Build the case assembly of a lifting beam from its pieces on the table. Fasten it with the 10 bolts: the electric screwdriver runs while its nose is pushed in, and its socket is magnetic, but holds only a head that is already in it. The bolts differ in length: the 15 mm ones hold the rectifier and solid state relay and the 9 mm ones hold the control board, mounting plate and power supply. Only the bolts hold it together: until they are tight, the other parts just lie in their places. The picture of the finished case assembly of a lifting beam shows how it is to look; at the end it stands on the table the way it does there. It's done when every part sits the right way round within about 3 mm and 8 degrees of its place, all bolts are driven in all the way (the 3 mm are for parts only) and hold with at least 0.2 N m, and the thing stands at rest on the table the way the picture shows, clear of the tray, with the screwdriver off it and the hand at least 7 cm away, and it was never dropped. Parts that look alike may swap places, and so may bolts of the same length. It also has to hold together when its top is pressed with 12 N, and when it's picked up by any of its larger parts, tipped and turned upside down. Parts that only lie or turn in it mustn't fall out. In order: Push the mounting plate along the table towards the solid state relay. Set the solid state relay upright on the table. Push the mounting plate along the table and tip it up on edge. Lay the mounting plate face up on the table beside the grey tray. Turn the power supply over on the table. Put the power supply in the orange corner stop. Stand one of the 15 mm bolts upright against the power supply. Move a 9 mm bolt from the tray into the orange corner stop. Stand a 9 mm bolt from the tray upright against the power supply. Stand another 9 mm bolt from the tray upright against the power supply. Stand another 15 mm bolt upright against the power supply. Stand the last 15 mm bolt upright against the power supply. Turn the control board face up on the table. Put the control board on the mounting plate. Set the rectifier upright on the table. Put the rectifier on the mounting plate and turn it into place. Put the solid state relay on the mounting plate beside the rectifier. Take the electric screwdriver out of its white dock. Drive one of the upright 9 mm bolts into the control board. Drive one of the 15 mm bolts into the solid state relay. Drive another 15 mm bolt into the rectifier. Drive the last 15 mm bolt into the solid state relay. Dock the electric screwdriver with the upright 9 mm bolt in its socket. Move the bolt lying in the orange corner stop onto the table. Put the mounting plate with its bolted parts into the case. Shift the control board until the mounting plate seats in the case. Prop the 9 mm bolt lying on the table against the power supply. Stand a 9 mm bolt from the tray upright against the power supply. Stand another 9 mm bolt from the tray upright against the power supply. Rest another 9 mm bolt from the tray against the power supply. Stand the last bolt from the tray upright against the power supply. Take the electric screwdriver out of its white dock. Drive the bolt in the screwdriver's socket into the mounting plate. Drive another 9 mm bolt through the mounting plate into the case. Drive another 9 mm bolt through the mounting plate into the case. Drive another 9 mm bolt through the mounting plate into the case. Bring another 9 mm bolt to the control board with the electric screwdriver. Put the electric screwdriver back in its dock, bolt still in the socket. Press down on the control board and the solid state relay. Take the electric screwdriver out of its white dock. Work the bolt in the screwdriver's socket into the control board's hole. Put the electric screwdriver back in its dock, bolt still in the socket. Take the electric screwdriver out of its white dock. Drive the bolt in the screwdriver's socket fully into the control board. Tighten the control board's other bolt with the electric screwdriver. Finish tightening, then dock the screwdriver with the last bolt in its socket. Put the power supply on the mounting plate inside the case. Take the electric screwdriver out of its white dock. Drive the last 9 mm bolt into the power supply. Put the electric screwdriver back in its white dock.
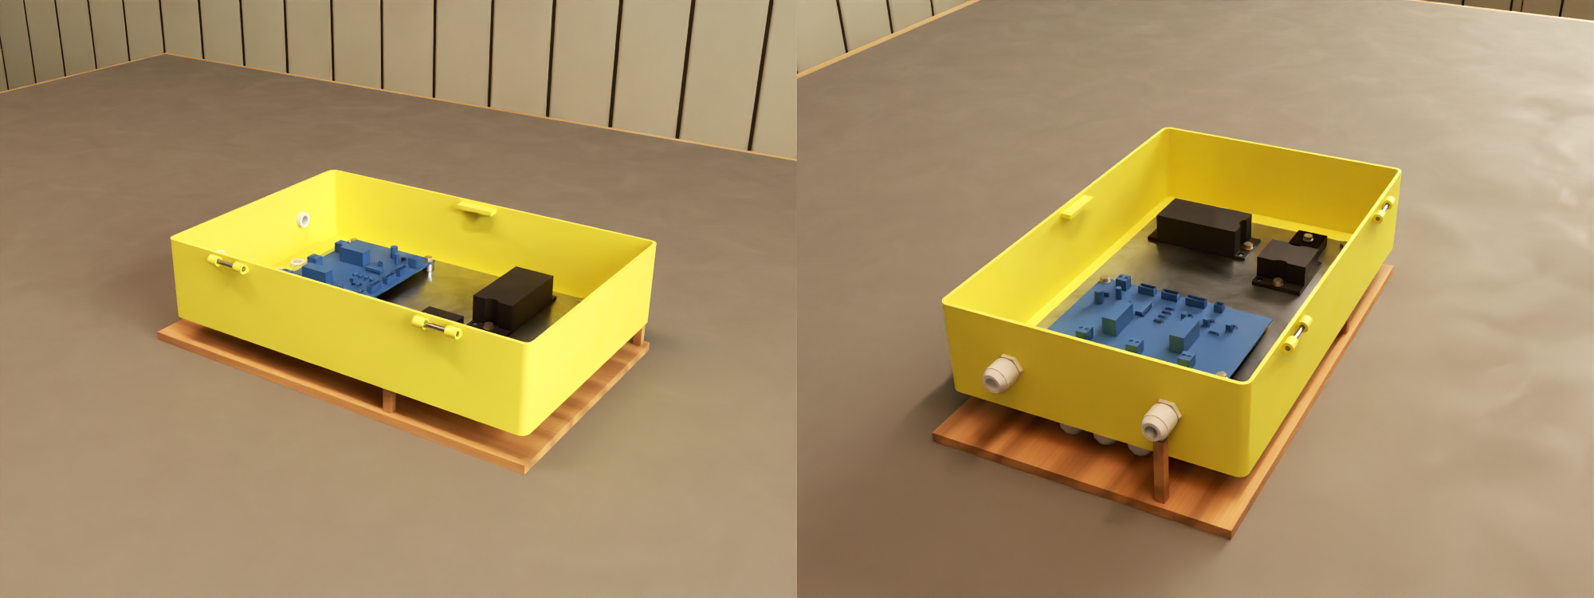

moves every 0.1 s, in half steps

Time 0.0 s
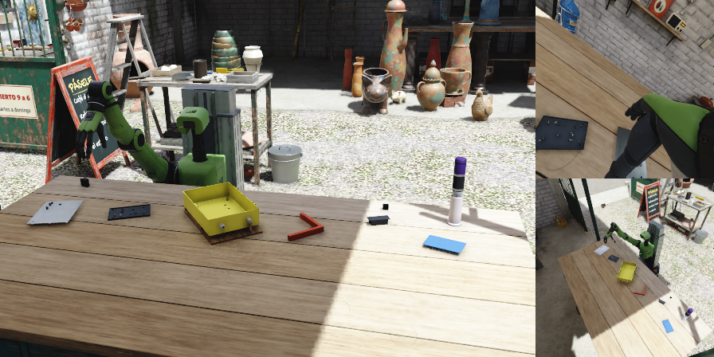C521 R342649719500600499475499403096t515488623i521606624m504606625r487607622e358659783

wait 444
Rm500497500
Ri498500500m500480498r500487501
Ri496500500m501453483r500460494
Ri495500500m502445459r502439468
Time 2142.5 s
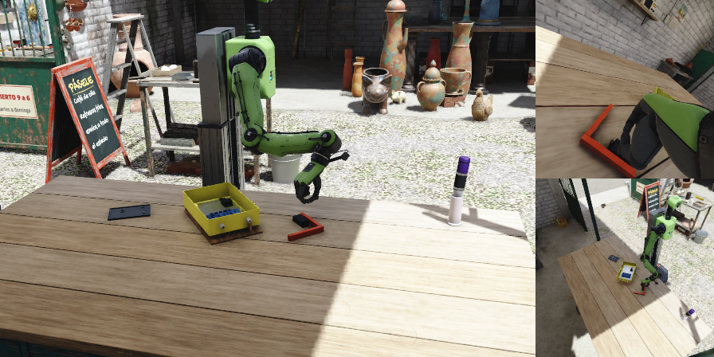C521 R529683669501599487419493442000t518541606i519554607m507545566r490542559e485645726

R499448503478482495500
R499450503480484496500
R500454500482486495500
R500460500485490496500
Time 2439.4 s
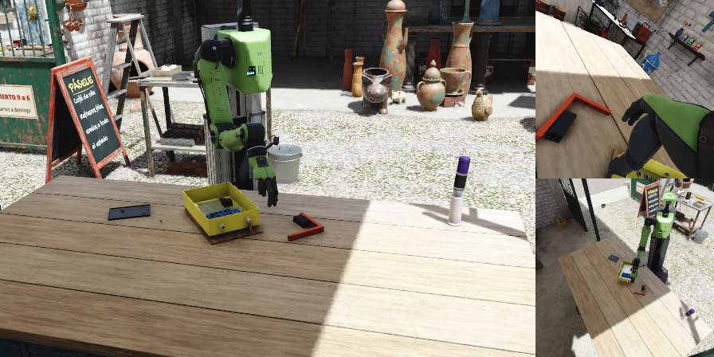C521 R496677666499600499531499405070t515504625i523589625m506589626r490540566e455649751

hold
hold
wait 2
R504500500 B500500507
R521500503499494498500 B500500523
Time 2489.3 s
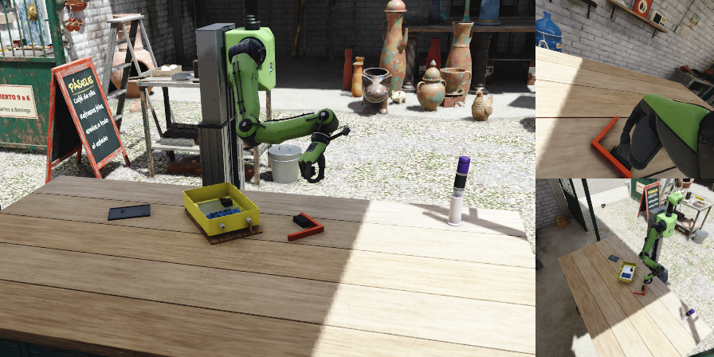C521 R535668671508598480427493432000t519541606i519554607m506544566r490542558e481637725

R459504479494512507500t500502499
R463504482494512505500
R472502487495508504500
R484500494
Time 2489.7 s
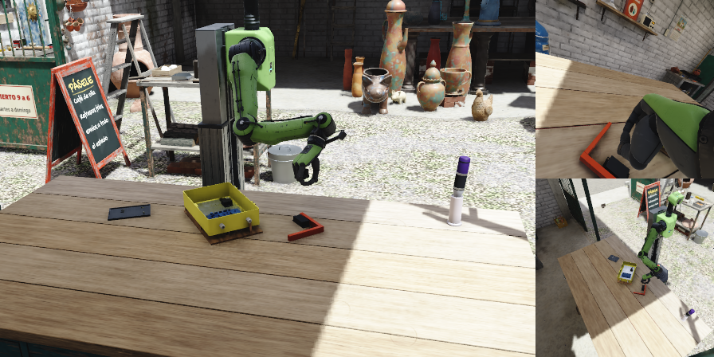C521 R529669668503597476423488438000t518541606i519554607m506544566r490542558e479635724

R495500498499502503500
hold
R500500500
hold
R500500500500500500500
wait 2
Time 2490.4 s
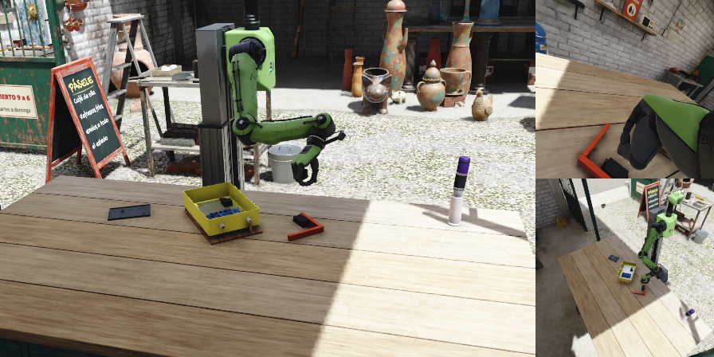C521 R528669667503597476422487438000t518541606i519554607m506544566r490542558e479635724

hold
R501500502
R505510502504502500500
R511524504512506501500
R510536502517512503500
R504542500520516504500
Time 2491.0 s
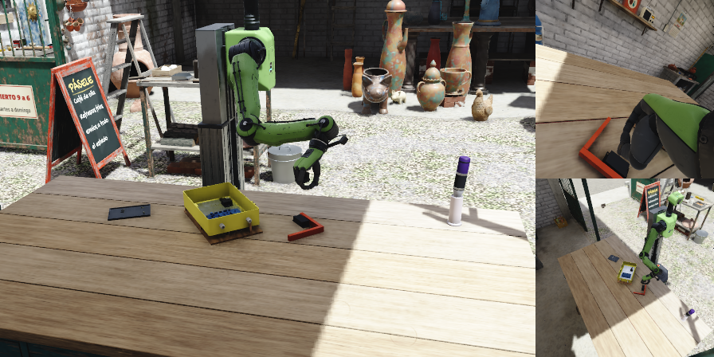C521 R530673668501599483420491441000t518541606i519554607m506544566r490542558e483636725

R502546499522520505500
R500548500522520505500
R500554500516514501500
R501564502508506498500
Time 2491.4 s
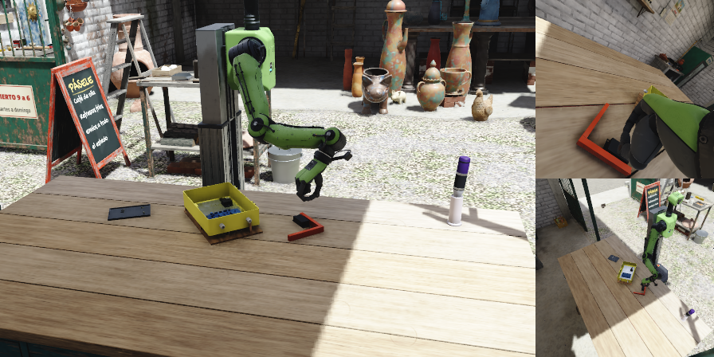C521 R530684669497600498413496451000t518541606i519554607m506544566r490542558e493636727

R499560503503502496500
R499552503500500496500
R500540500
R500530500501500497500
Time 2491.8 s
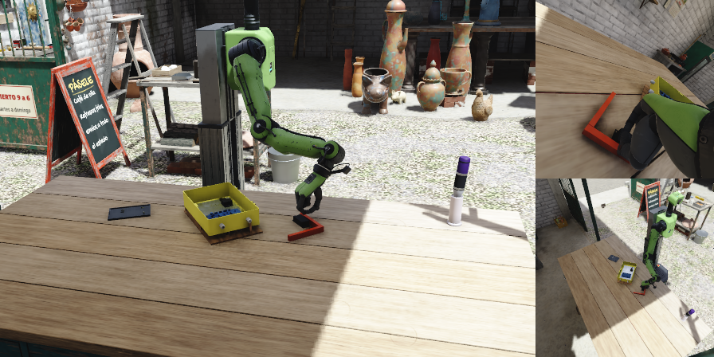C521 R529695669499600500413499451000t518541606i519554607m506544566r490542558e495638729

R502522499
R503516501
R501510502499498498500
hold
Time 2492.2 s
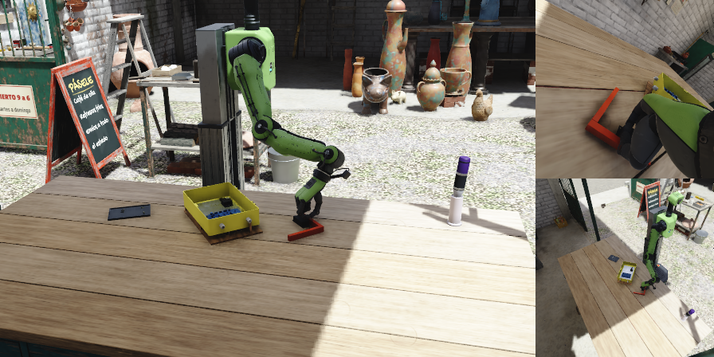C521 R530699669500600500413501451000t518541606i519554607m506544566r490542558e496638730

R500500500500500500500
hold
hold
hold
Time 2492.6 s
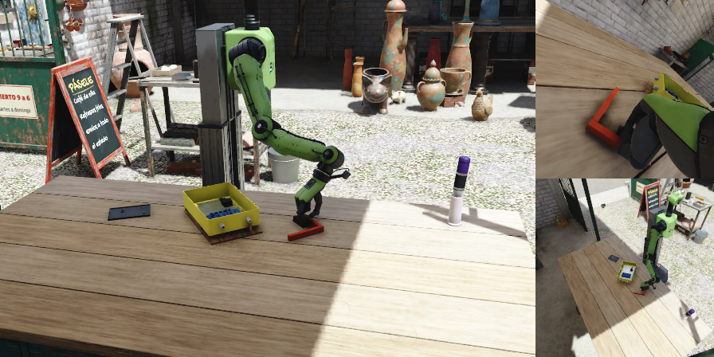C521 R530699669501600500413501451000t518541606i519554607m506544566r490542558e496638730

hold
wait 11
Rt499502499
hold
Ri501497499
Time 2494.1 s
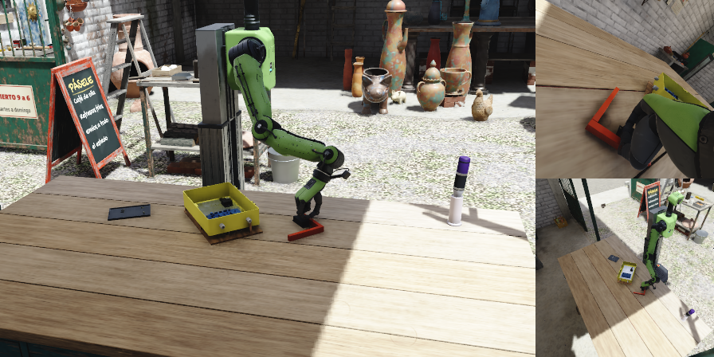C521 R530699669501600500413501451000t518541606i519554607m506544566r490542558e496638730

hold
hold
hold
hold
Rt501502499
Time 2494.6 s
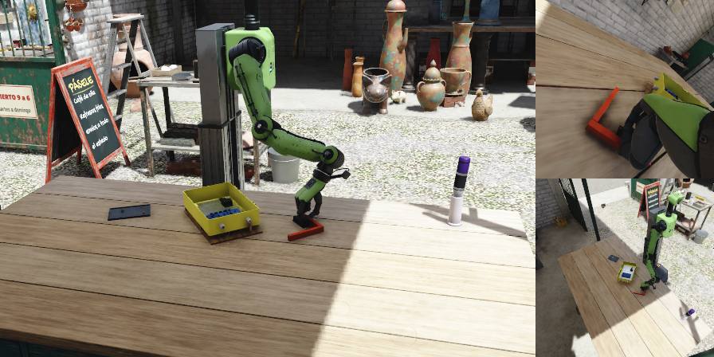C521 R530699669501600500413501451000t517541606i520553608m506544566r490542558e496638730

hold
hold
hold
hold
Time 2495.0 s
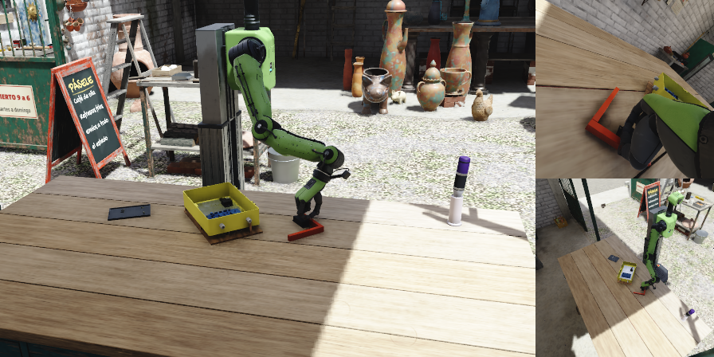C521 R530699669501600500413501451000t518541606i520553608m506544566r490542558e496638730

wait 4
R500498500
R500490500
R500478500499500503500
R498464501
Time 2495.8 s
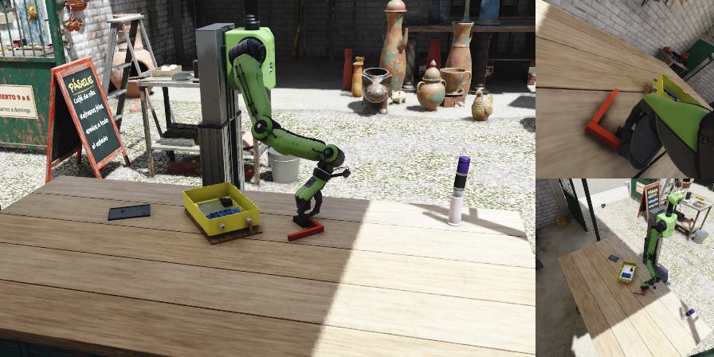C521 R530697669500600500413500451000t518541606i520553608m506544566r490542558e495638729

R500450500497500504500
R500432500498500505500
R500422500495498504500
R500428500487490502500
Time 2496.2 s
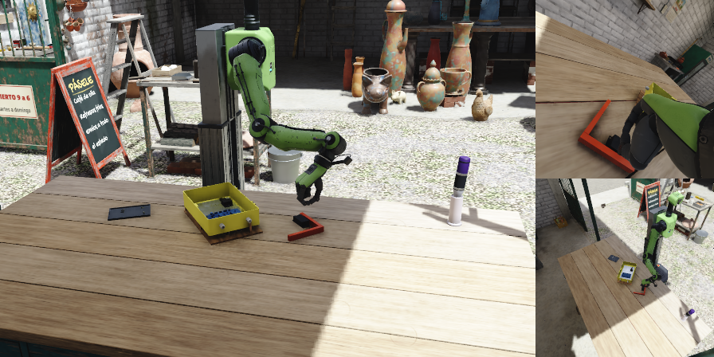C521 R530684669497600498413496451000t518541606i520553608m506544566r490542558e493636727

R496442502479482497500
R496452502478480495500
R498458501480482496500
R501464502485486496500
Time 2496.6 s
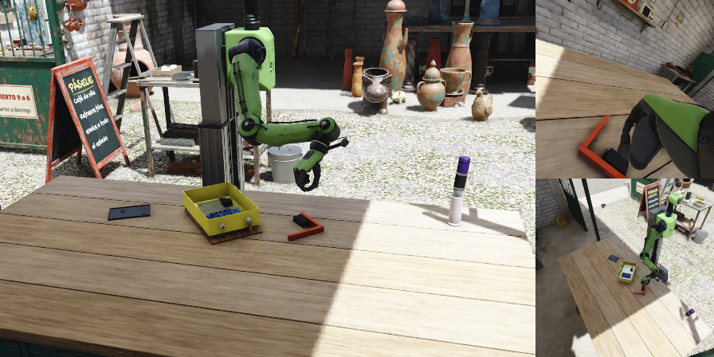C521 R529673668501599483420491441000t518541606i520553607m506544566r490542558e483636725

R501470502488490497500
hold
R500494500497498499500
hold
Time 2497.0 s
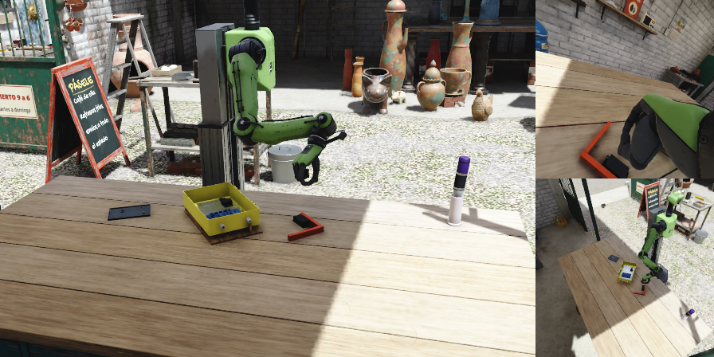C521 R530669668504597477423488438000t518541606i520553607m506544566r490542558e479635724

hold
Rt501502499
R500500500
R497500499500502500500 B500500495
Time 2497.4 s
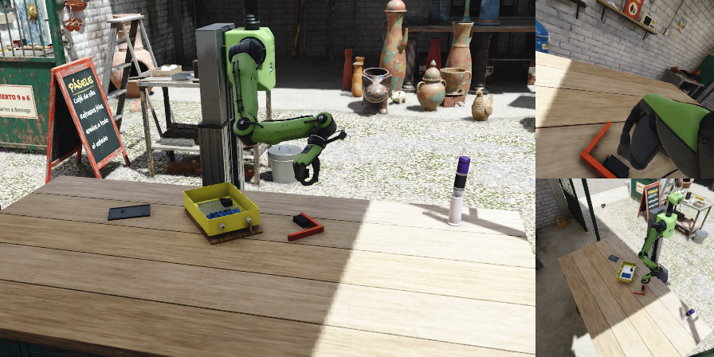C521 R530669668504597477423488438000t518541606i520553607m506544566r490542558e479635724

R491502495499504503500 B500500486
R477502489497506504500 B500500473
R464504484496510506500 B500500462
R457506483494512507500 B500500452
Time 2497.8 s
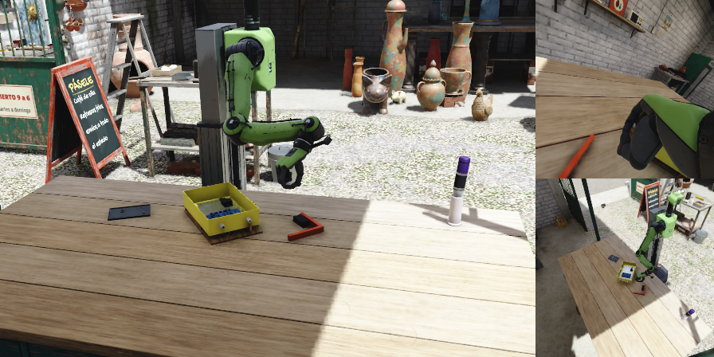C521 R510670662497597475415485449000t518541606i520553607m506544566r490542558e471634723

R457506485494512507500 B500500443
R461506488496512506500 B500500434
R463506491497510508500 B500500428
R466504494499508507500 B500500423
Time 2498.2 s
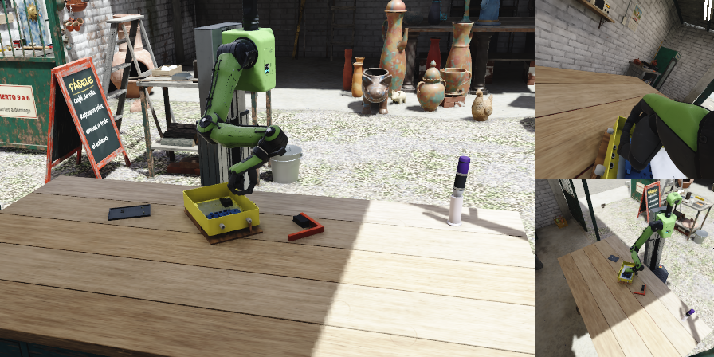C521 R468671656485596475406479474000t518541606i520553607m506544566r490542558e447633724

R471502496498508505500 B500500420
R479502497 B500500417
R485502501499504503500 B500500417
B500500418
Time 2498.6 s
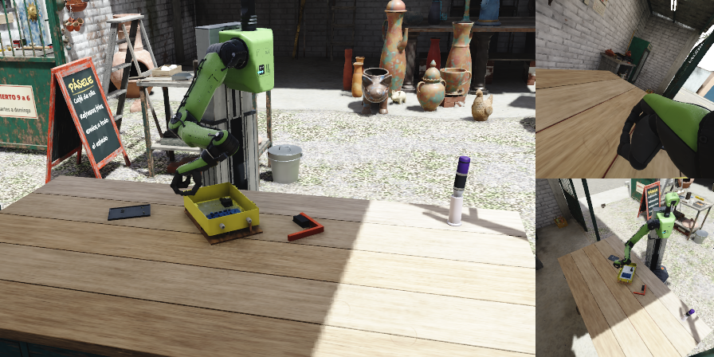C521 R422672662477595480403477501000t518541606i520553607m506544566r490542558e421632733

R501500502 B500500421
R507498501500498500500 B500500426
R515496499499496498500 B500500433
R522496496498494496500 B500500441
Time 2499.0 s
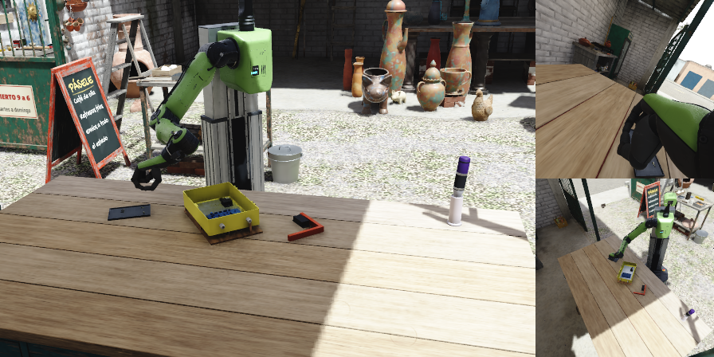C521 R389671675475595484404478519000t518541606i520553607m506544566r490542558e401632746

R530494493499492494500 B500500449
R534494488499490494500 B500500459
R536492487499490494500 B500500470
R541492485498490492500 B500500482
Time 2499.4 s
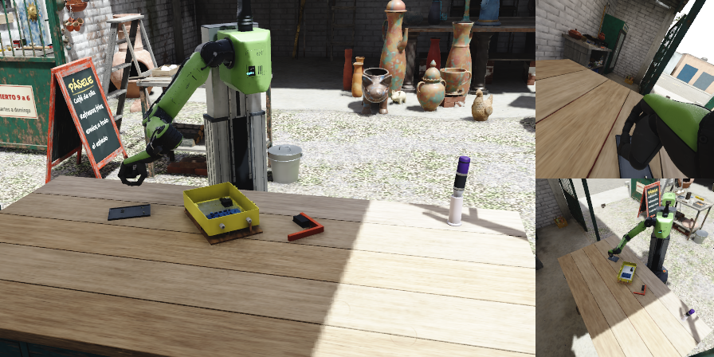C521 R379670682478596485404482523000t518541606i520553607m506544566r490542558e392633754

R544494481498488492500
R542494482498488492500
R533494486499490494500
R521498492498494496500
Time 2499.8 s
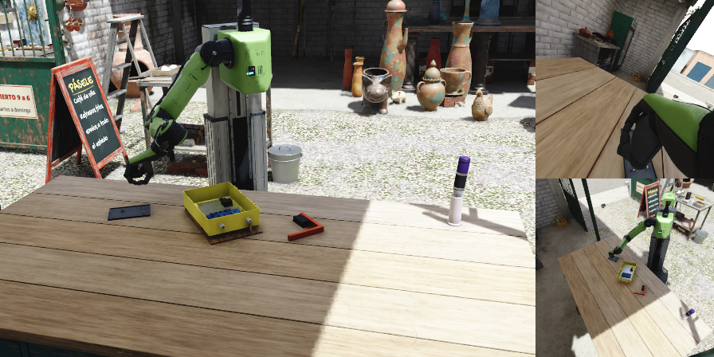C521 R386669680485597483402488517000t518541606i520553607m506544566r490542558e394635754

R511500495499496498500
hold
hold
hold
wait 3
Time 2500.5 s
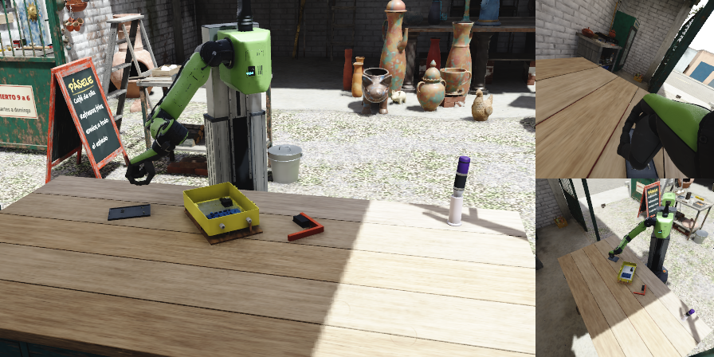C521 R387669679486597482402488515000t518541606i520553607m506544566r490542558e395635754

hold
hold
R502502499502496499500
R506506499504490500500
R513510498506484499500
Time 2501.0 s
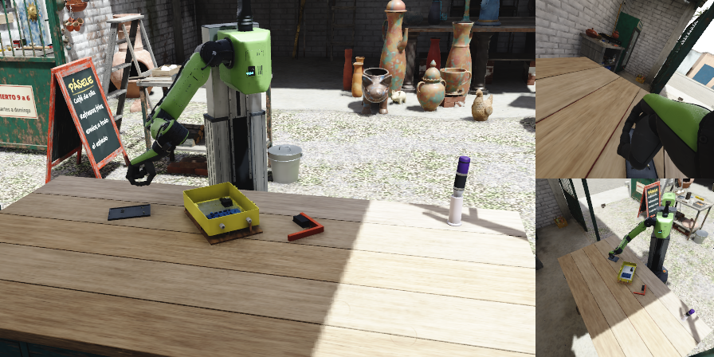C521 R388670679487598483401488511000t518541606i520553607m506544566r490542558e395635754

R517514499508478498500
R521520497513472498500
R523528498513468498500
R527534501513466498500
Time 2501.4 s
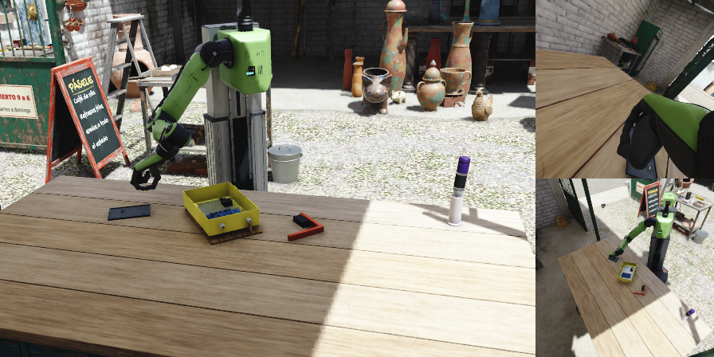C521 R392674679490599488401489493000t519541606i520553607m506544566r490542558e396637756

R529540504513466498500
R527544505513466498500
R528552507512466497500
R527562510509468496500
